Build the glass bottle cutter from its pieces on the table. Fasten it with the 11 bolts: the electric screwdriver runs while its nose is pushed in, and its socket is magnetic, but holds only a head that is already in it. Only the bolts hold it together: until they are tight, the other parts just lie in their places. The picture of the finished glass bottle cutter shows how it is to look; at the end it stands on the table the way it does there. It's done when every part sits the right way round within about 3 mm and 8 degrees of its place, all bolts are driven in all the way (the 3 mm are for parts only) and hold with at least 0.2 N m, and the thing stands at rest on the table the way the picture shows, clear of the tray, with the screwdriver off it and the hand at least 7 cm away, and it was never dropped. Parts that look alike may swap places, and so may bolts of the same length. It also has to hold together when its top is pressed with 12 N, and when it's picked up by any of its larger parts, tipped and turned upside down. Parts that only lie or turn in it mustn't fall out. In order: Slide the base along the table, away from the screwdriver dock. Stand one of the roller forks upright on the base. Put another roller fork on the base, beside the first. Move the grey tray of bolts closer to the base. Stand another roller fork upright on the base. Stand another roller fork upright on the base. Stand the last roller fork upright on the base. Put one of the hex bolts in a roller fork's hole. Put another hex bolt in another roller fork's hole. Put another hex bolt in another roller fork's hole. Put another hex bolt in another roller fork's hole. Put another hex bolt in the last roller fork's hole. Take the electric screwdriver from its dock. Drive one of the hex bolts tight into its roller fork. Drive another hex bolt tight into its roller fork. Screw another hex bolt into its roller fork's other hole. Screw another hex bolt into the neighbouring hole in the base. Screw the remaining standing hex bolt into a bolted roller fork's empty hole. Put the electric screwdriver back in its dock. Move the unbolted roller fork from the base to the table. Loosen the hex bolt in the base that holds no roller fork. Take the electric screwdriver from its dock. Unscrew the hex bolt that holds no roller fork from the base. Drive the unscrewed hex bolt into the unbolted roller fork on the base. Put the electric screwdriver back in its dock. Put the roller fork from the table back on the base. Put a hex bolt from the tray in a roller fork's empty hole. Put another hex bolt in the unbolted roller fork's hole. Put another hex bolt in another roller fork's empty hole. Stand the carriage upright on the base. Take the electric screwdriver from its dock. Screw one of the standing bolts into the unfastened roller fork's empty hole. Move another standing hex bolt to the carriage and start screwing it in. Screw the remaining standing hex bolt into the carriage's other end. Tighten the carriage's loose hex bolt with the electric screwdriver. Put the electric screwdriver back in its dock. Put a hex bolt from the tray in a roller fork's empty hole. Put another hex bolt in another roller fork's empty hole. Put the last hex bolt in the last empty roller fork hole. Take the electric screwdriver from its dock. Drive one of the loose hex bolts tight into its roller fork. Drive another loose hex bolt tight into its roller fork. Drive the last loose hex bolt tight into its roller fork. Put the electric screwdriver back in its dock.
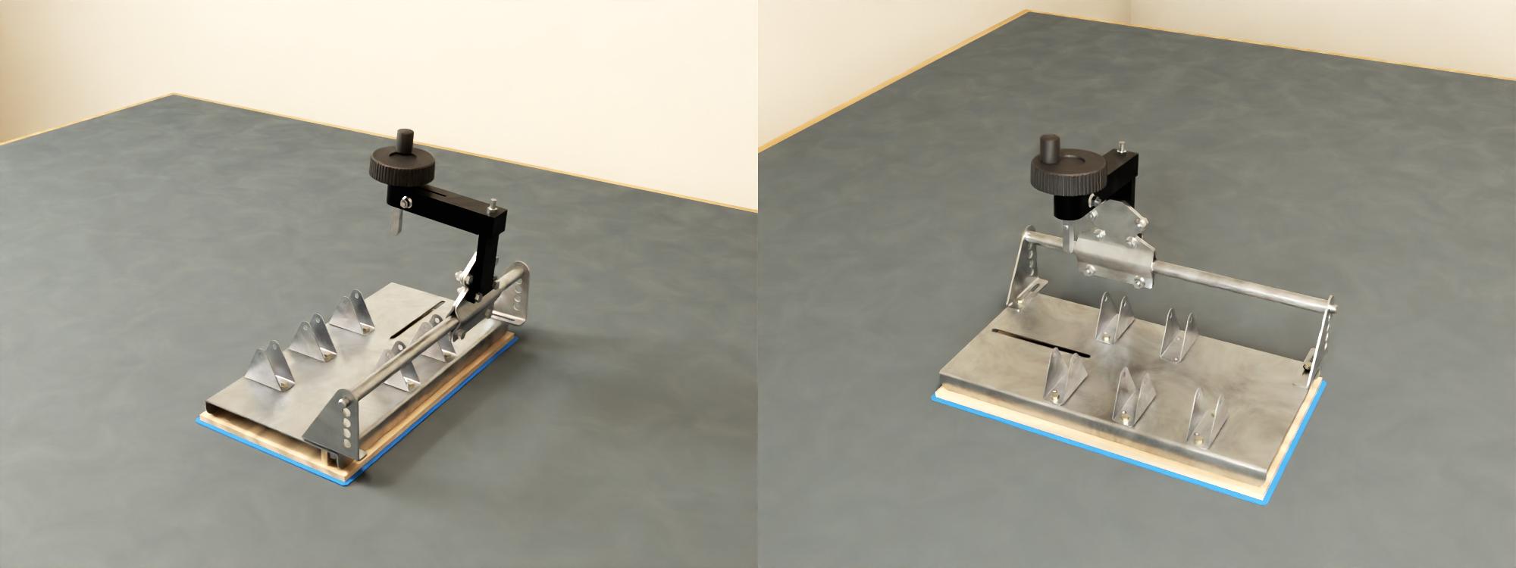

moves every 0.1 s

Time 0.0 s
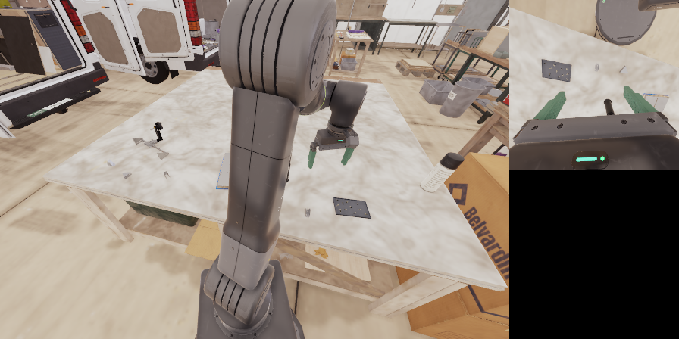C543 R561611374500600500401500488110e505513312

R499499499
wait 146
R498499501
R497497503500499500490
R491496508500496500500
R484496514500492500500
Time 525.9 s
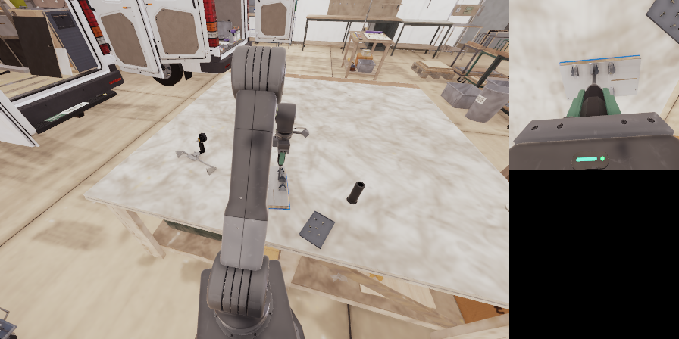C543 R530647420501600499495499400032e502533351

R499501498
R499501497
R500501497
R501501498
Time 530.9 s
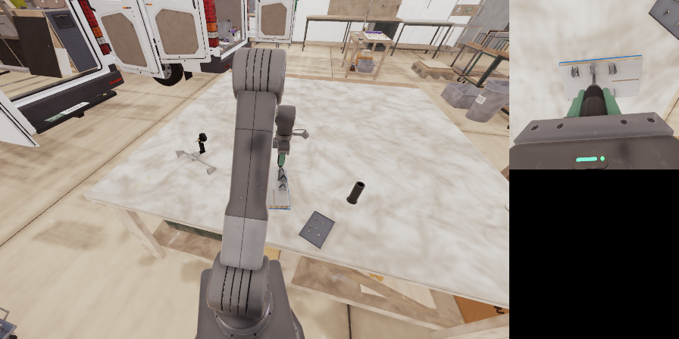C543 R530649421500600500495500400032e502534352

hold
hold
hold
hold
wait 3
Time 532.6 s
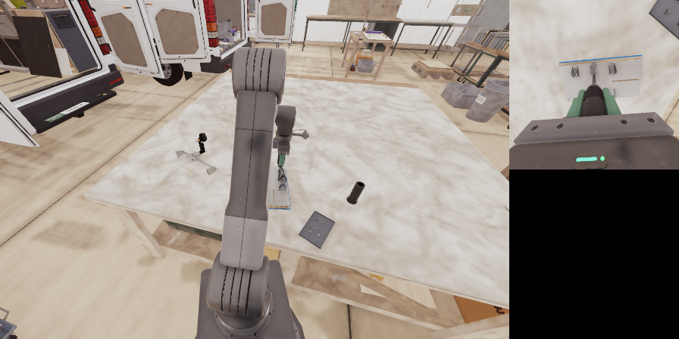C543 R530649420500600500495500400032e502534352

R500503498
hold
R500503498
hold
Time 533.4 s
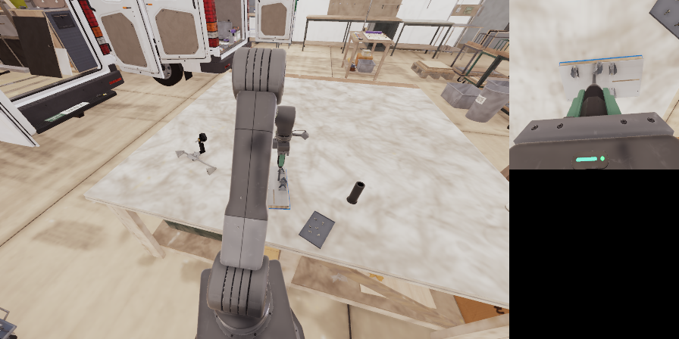C543 R530649420501600500495500400032e502534353

hold
hold
hold
hold
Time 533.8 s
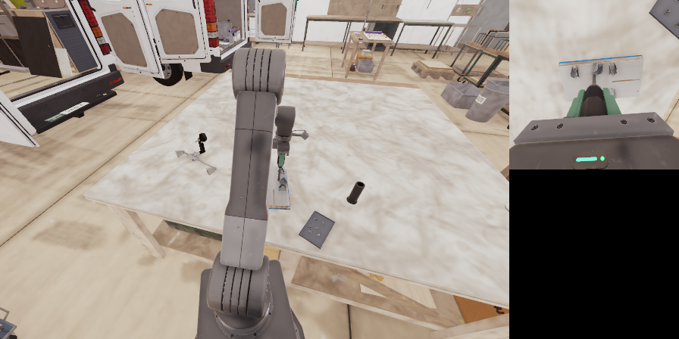C543 R530650421501600500495500400032e502534353

hold
R500503499
hold
hold
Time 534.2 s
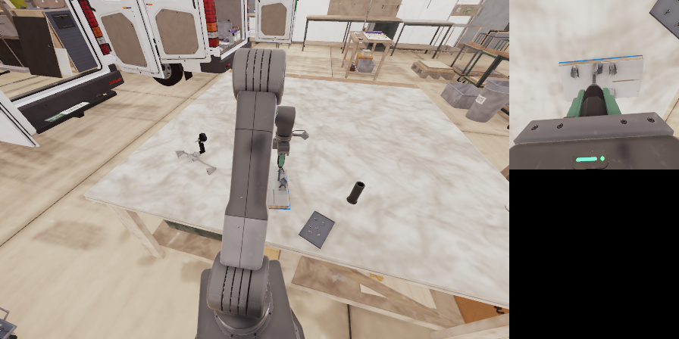C543 R530650421500600500495500400032e502534353

hold
hold
hold
hold
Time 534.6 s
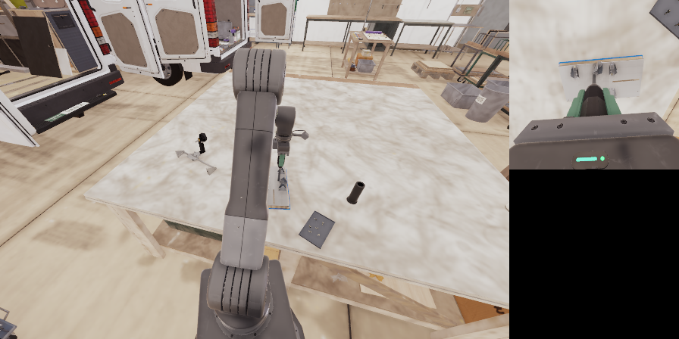C543 R530650421500600500495500400032e502534353

R499503498
hold
hold
hold
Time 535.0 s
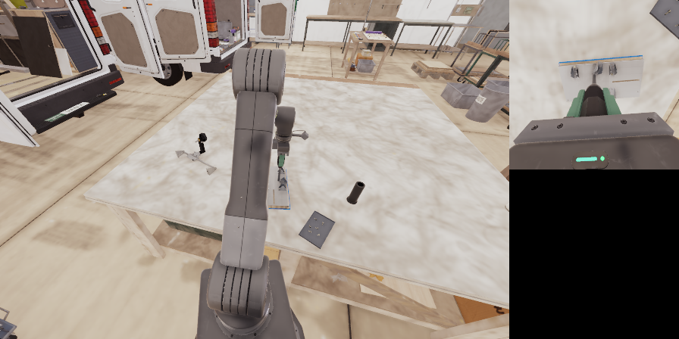C543 R530650420501600500495500400032e502534353

hold
R499501498
R499499498
R499498498
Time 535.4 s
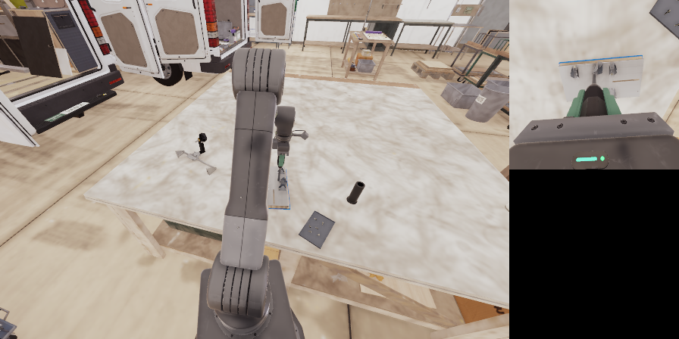C543 R530650420501600500495500400032e502534353

hold
hold
R500500499
hold
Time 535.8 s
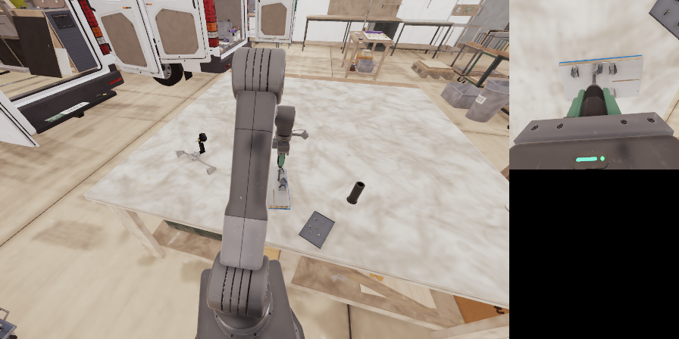C543 R530649420501600500495500400032e502534352

hold
R499500498
hold
hold
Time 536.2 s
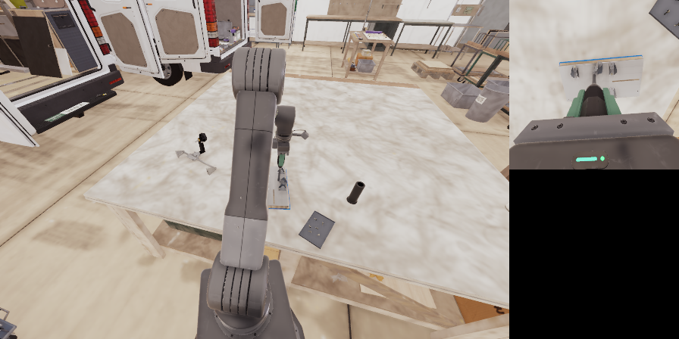C543 R530649420501600500495500400032e502534352

hold
hold
hold
hold
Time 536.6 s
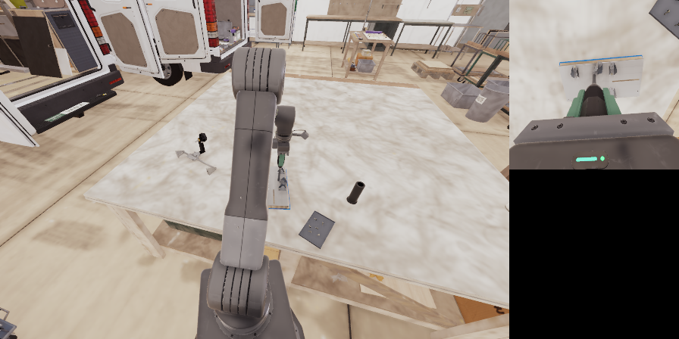C543 R530649420501600500495500400032e502534352

hold
hold
hold
R500499499
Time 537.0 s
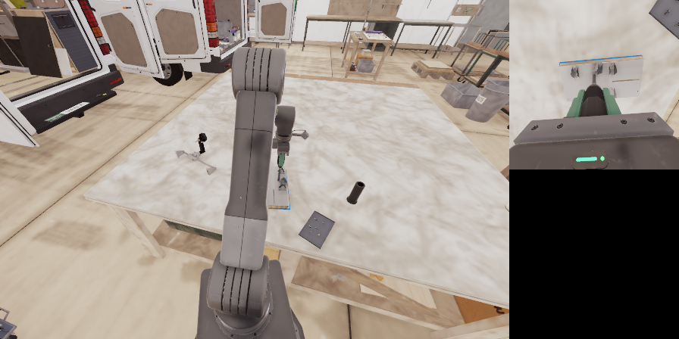C543 R530649420501600500495500400032e502534352

hold
R500498499
R499496498
R499494498
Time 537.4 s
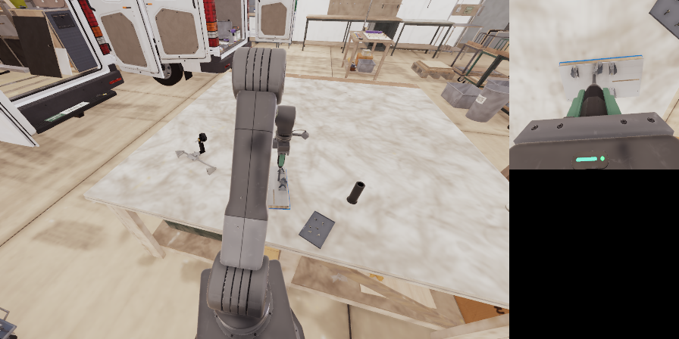C543 R530649420500600500495500400032e502534352

R499492499
R499489499
R499490499
R500491500
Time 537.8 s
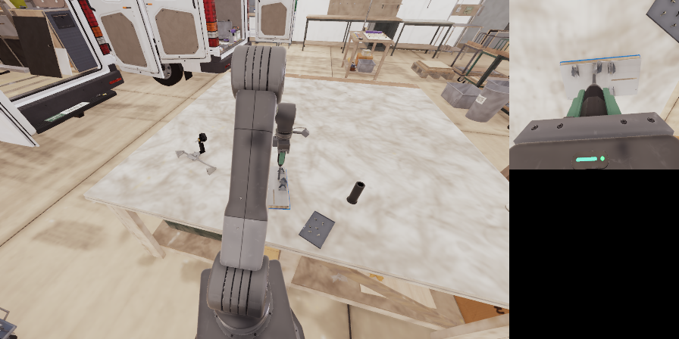C543 R529646420500600500495500400032e501533351

R501489501
R502480502
R503471503
R504465506
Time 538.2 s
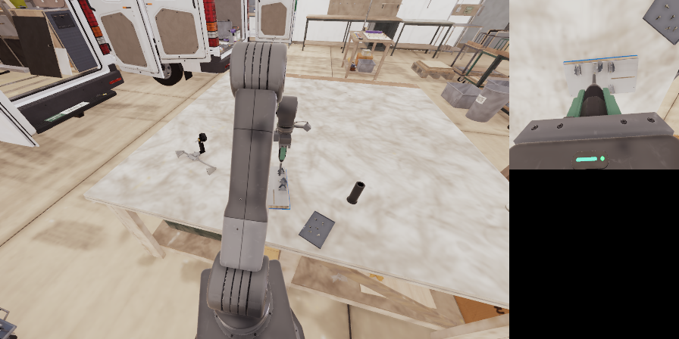C543 R530639421500600500495500400032e501531348

R505466510
R508476516
R510489519
R510507519
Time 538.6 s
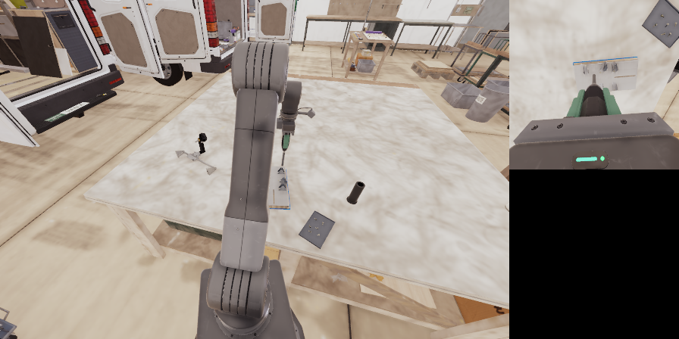C543 R534629428500600500495500400032e503532349

R508520516
R505527512
R503526508
R502518503
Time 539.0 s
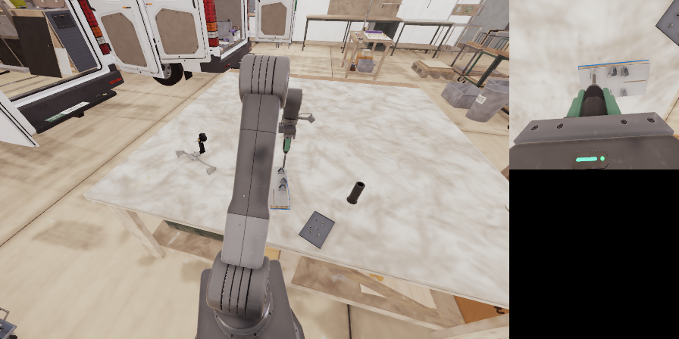C543 R536638433500600500495500400032e505539357

R501510500
R500503499
hold
hold
